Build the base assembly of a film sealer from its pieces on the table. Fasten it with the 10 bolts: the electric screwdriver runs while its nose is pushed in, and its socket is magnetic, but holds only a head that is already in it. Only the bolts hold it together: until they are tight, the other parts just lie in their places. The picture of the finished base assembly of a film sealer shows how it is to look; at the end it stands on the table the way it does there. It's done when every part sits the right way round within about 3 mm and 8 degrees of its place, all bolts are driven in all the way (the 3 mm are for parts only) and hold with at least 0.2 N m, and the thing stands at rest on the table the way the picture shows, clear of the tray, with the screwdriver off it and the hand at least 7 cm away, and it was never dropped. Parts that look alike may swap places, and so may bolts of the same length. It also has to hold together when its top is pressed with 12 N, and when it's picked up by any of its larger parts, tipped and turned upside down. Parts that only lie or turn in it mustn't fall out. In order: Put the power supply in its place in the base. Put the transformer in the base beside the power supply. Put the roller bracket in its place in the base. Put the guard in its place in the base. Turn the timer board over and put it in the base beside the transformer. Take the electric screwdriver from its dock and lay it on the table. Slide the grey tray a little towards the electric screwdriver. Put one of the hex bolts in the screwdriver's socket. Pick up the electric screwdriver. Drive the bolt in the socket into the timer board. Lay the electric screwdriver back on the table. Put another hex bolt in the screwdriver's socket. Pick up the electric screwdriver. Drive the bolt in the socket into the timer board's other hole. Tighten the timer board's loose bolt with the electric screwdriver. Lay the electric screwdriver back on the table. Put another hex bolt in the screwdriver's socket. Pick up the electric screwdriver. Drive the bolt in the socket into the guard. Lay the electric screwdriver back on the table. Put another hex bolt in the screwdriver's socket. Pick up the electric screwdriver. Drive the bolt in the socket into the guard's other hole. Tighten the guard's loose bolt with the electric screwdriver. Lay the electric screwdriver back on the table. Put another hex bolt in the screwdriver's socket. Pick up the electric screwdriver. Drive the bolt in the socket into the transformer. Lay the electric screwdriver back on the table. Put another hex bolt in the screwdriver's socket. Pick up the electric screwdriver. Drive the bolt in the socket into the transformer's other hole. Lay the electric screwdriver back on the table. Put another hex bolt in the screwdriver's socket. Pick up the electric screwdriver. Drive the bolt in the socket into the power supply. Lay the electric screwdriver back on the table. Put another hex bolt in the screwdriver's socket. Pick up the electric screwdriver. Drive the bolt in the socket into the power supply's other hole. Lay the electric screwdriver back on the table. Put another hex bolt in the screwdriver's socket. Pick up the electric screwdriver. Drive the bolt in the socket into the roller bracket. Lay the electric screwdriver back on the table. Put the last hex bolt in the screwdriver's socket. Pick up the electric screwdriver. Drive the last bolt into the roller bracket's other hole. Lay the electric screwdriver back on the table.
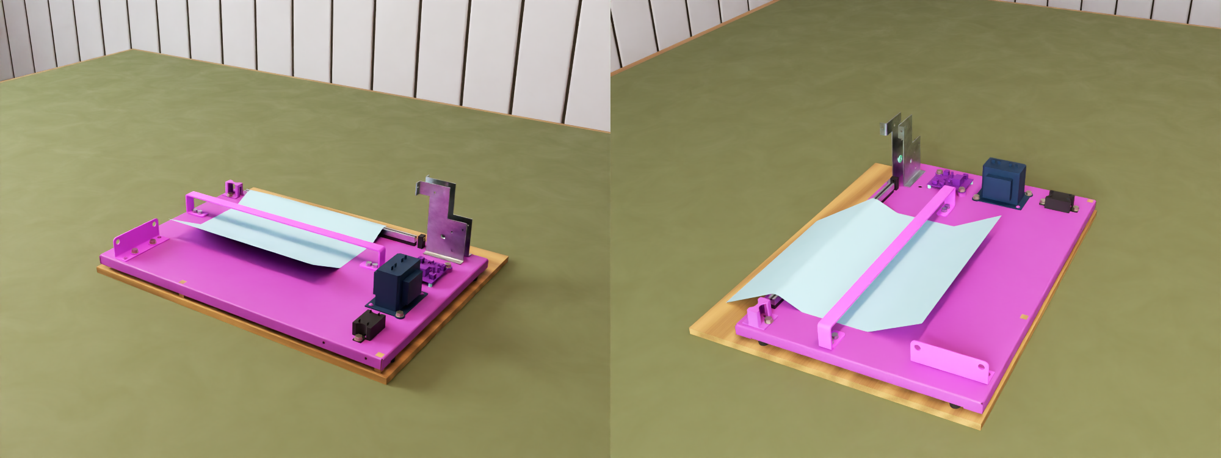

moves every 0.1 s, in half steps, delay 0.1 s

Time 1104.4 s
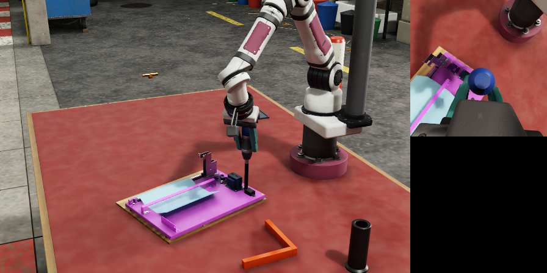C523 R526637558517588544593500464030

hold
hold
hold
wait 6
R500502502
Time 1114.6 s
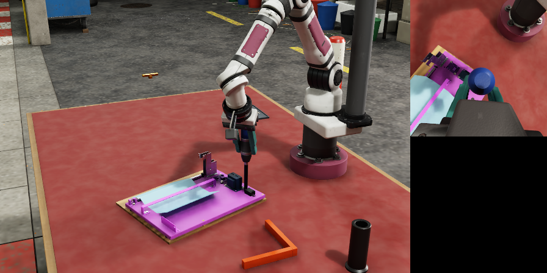C523 R525639558518588544593499464030

R500498500500492502500
R500498500498492500500
R500498500498494500500
hold
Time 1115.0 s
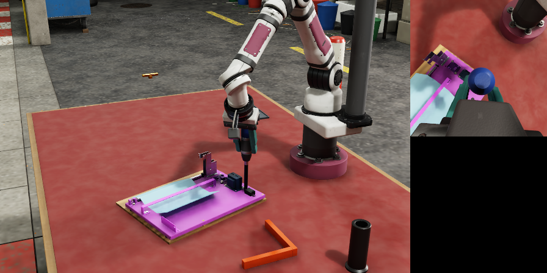C523 R525638558515588545595500469030

R500500500
R500498500
R498494500
R498492500
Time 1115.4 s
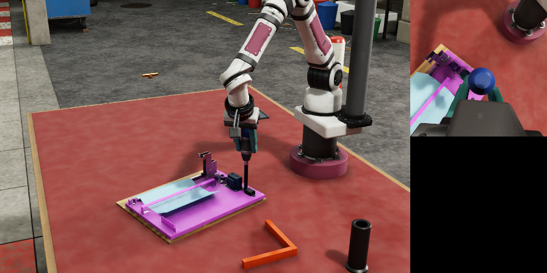C523 R525638559515588545595500469030

R498490500
hold
hold
hold
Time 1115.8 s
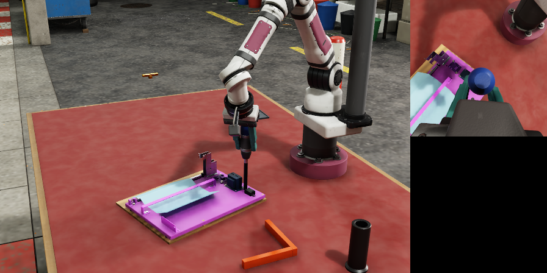C523 R525637559515588544595499469030

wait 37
R500496500
R502494500
R502490502
R502482502
R501474506499502496500
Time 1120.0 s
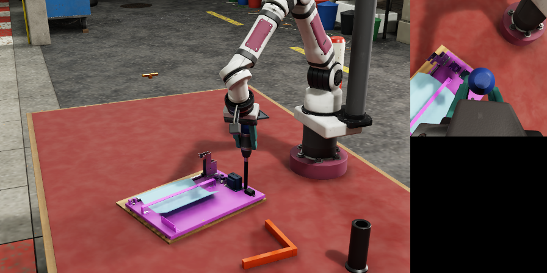C523 R526634559515589544595499469030

R500470518496504489500
R499470533491506482500
R498476549485508474500
R498486561478512469500
